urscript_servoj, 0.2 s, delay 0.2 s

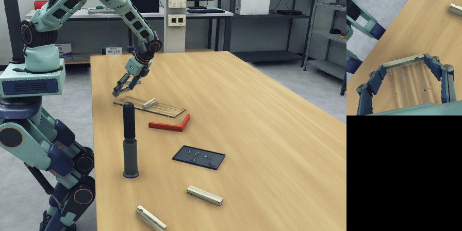R joints 51 53 52 115 -22 58 -123, 351 31 815, -40 38 -83, 69 72 0, 100. Torso joints 305. Base. Camera 236 -1452 1330, 21 89 -40, 98 -22 2
servoj([0.8890, 0.9273, 0.9106, 1.9988, -0.3757, 1.0184, -2.1465])
rq_move(71)
set_torso([0.305])
set_base([0.000, 0.000, 0.0000])

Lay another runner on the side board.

servoj([0.8651, 0.9669, 0.8794, 1.9790, -0.4093, 1.0142, -2.1631])
rq_move(86)
